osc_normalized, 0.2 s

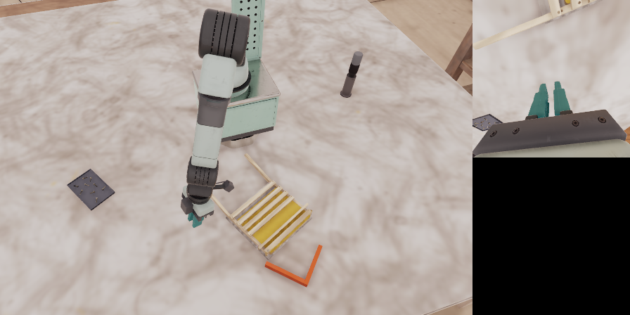R 390 -247 88, 2 -19 -98, 96 29 -4, 15. Camera 901 -280 1010, -59 19 -78, 30 95 0

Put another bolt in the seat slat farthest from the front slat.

[-0.185, -0.224, -0.018, -0.063, -0.010, -0.048, 0.68]
